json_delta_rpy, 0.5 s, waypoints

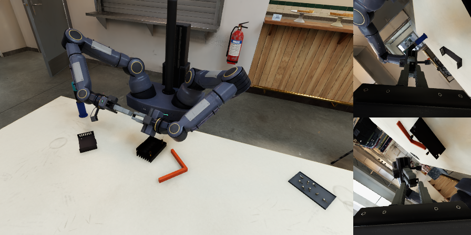R 433 -25 920, 1 99 -15, -71 -9 -70, 28. L 436 15 913, -23 -97 -8, 71 -11 -70, 13. Base. Camera 1065 396 1420, -78 -23 -57, -33 94 6

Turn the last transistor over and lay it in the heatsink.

{"right": {"position": {"x": -1.2, "y": 16.8, "z": -2.3}, "rotation": {"roll": 0.0, "pitch": 0.0, "yaw": -0.1}}, "left": {"position": {"x": -0.1, "y": 0.0, "z": 0.1}, "grip": 0.08}}
